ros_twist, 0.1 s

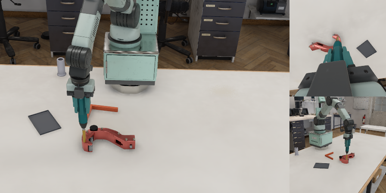R 516 -186 209, -2 2 -100, -9 -100 -1, 32. Camera 1730 -39 1091, -83 6 -56, 4 100 5

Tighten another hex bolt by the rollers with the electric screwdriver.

twist: {linear: {x: 0.003, y: 0.008, z: 0.012}, angular: {x: 0.00, y: 0.00, z: 0.00}}
gripper: {position: 0.000}
